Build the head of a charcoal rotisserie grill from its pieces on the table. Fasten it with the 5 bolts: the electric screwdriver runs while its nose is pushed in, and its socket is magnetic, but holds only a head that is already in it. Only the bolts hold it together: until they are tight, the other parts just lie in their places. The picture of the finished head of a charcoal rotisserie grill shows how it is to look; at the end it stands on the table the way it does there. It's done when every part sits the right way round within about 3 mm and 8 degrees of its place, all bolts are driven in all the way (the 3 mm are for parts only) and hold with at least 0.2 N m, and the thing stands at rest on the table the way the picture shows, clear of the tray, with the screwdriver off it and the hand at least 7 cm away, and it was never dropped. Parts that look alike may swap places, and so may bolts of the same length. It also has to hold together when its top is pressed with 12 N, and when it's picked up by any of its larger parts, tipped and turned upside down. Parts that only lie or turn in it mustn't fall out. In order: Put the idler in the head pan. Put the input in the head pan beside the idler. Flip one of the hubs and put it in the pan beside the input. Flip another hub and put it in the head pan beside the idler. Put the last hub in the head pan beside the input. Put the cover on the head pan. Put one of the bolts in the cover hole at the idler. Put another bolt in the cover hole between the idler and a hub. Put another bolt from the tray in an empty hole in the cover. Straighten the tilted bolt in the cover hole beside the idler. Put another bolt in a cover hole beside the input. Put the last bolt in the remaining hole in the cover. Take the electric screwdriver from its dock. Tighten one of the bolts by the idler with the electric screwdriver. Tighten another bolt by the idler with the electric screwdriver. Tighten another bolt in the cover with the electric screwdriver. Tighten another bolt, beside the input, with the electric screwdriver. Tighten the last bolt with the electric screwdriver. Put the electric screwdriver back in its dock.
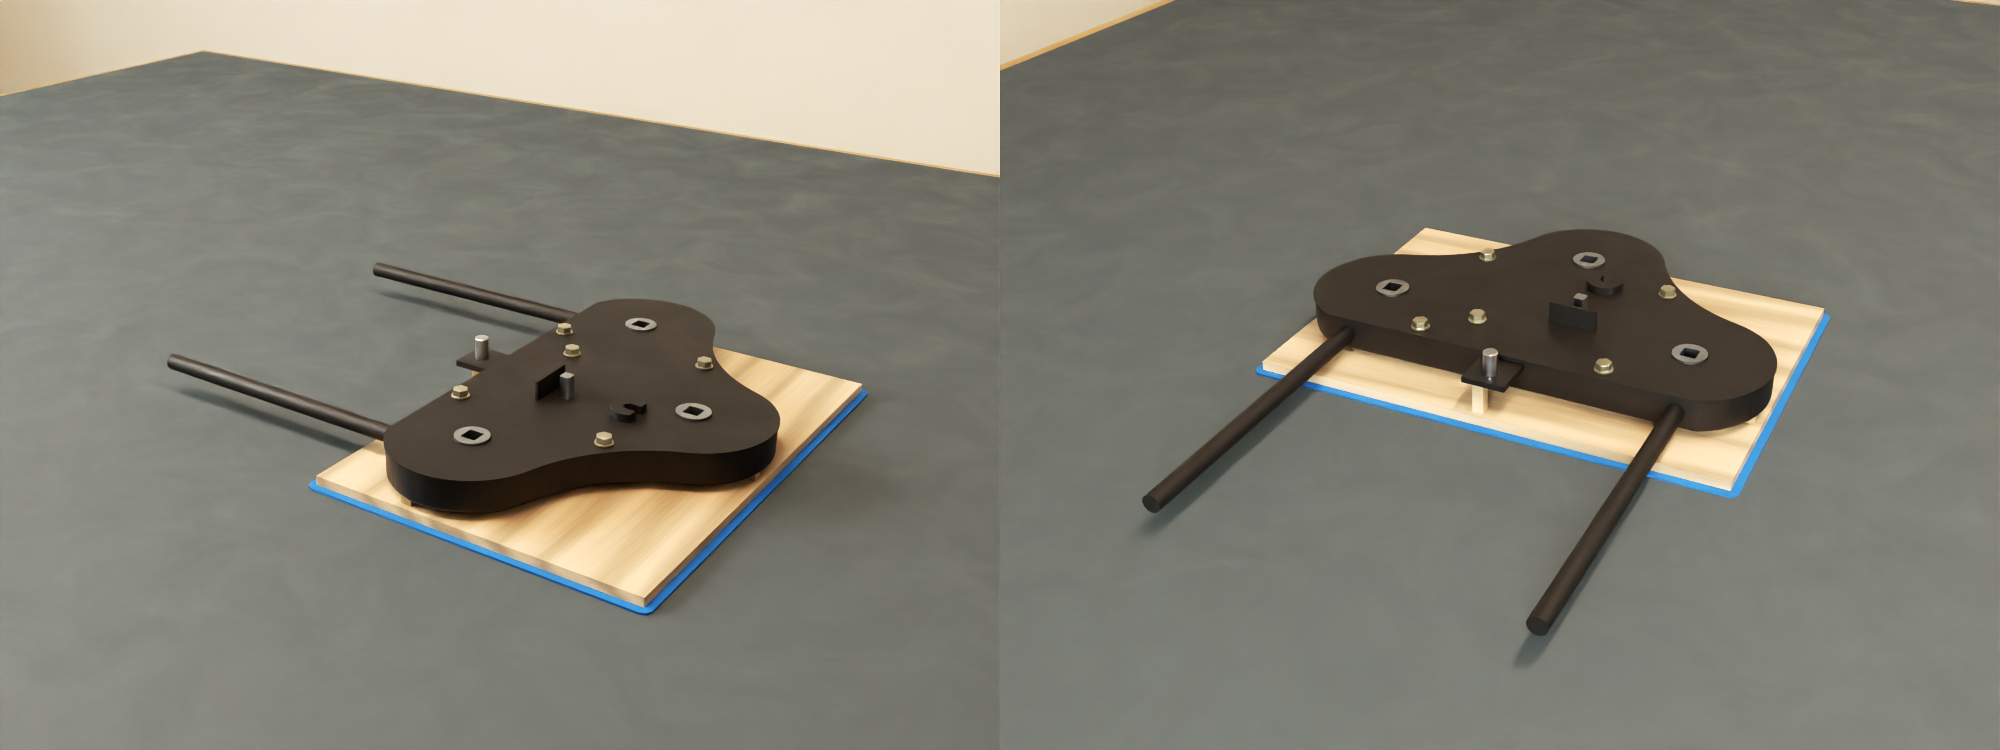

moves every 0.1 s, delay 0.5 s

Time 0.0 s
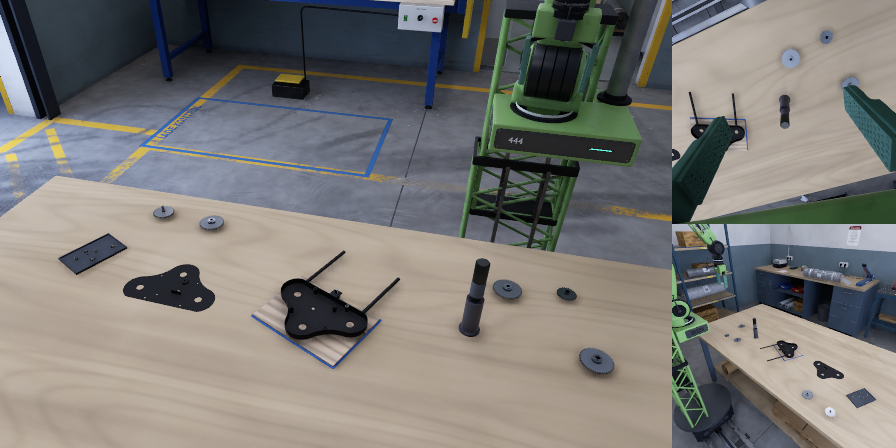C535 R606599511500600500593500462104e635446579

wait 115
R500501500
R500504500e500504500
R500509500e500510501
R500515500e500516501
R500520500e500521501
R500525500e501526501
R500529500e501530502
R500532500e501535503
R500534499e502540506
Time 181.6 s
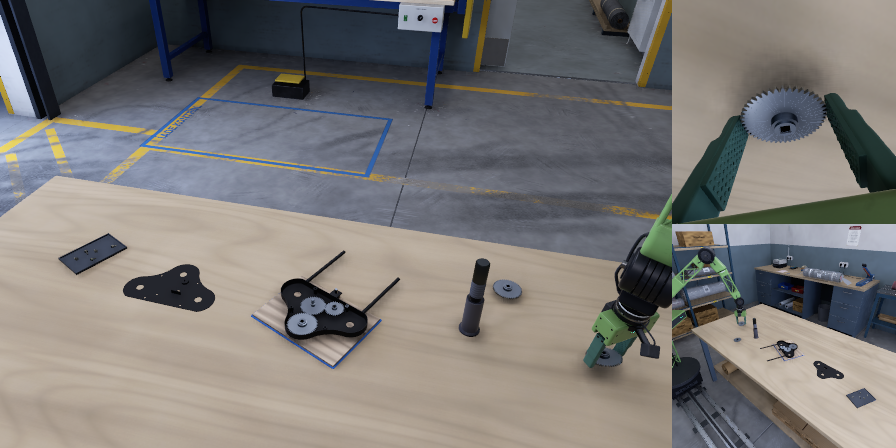C535 R640721440498600504406500465070e680554470

R501497496489500496500
R502497495489500496500
R502498496488500495500
R502498494486500494500
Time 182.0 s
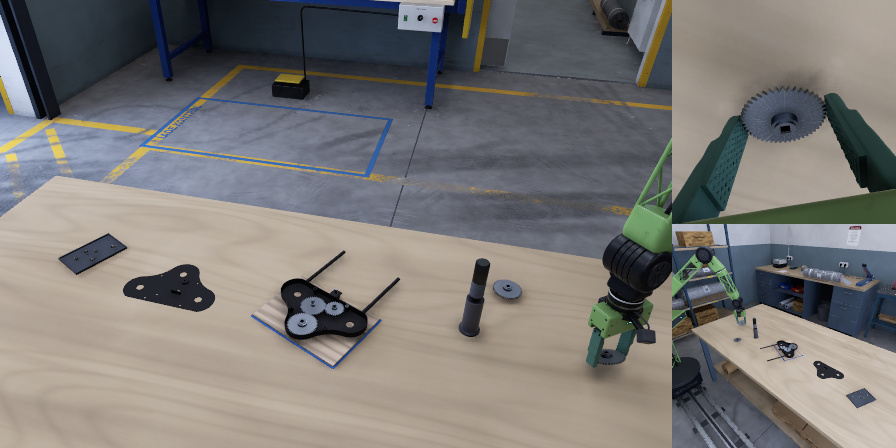C535 R641720438504599487406500465070e677553476

R502498493484500494500
R503497493483500493500
R504498491479500491500
R505498489473500489500
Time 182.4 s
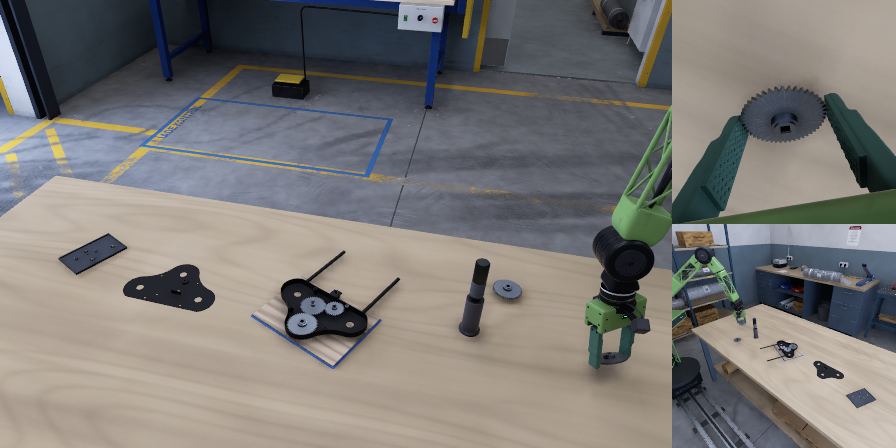C535 R641719436510595471406500465070e673554481

R505498487468500487500
R505498486466500487500
R503499490469500488500
R502500497476500491500
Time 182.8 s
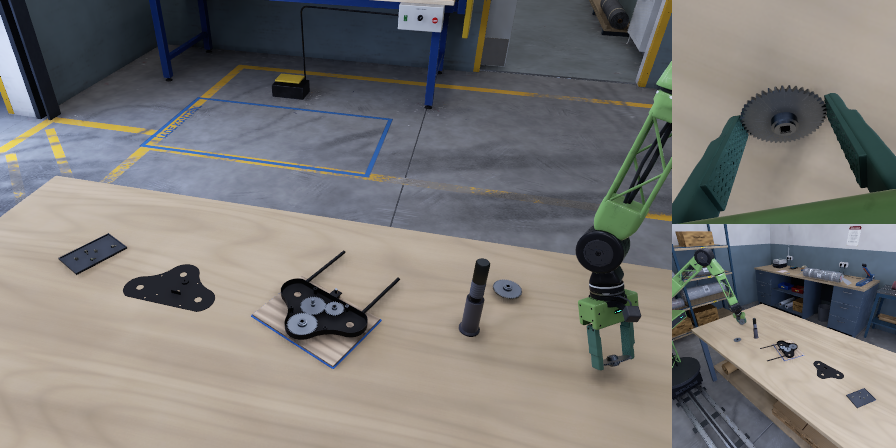C535 R642719434517586453406500465070e668557485

R500502503485500494500
R498504508
R497504511
R496504512499500499500
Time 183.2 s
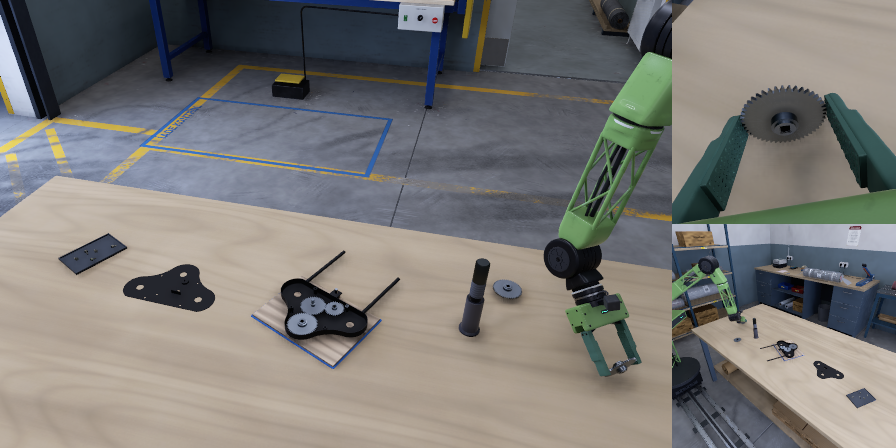C535 R644718428529554421406500465070e653572490

R496505511500500500500
R495505511502500501500
R496506511507500503497
R496507509515500506500
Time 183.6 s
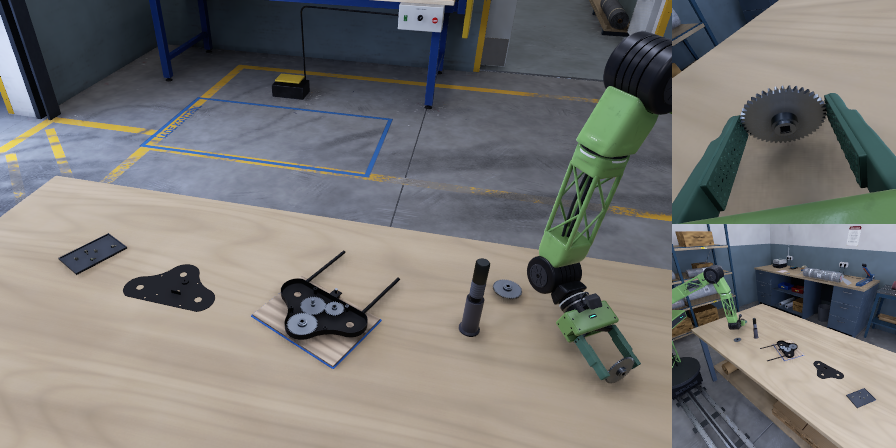C535 R644719429533532411406500465070e643586494

R497507507522500509500
R498507506527500510500
R498507507529500511500
R499506506529500511500
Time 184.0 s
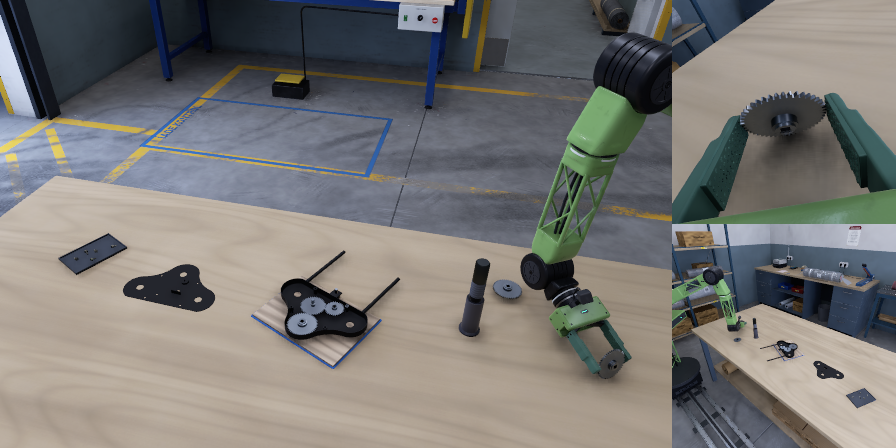C535 R642721433533532411406500465070e641587497

R499505505527500510500
R498504504524500510500
R498503504522500509500
R499501503519500507500
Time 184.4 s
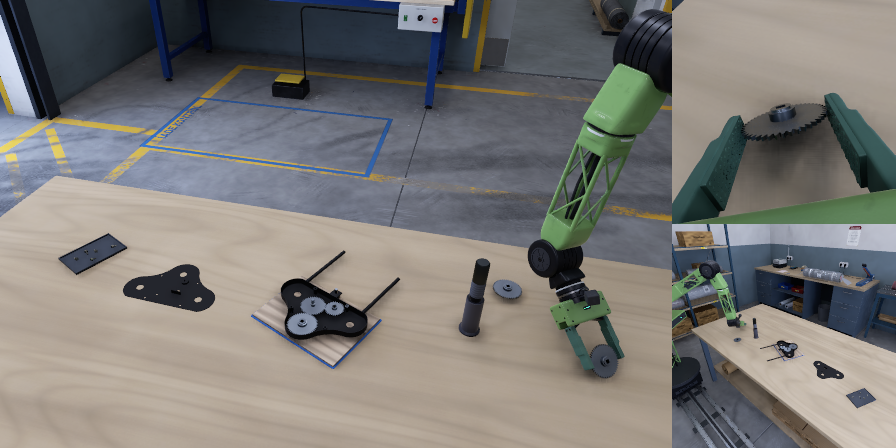C535 R640724438527564428406500465071e653570494

R499501502514500506500
R499501502511500505500
R499501502510500504500
R499501501510500504500
